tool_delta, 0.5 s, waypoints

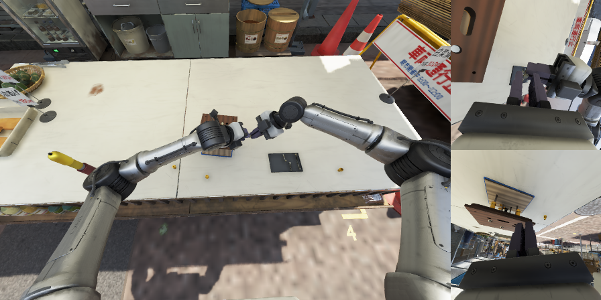R 121 516 334, -58 82 -3, 38 24 -89, 4. L 68 487 315, 64 63 45, 67 -74 8, 15. Base. Head -2 63. Camera 672, 0 89 45, 100 0 0

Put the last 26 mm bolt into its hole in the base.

R500500500500500500499 L500502528 B500500500
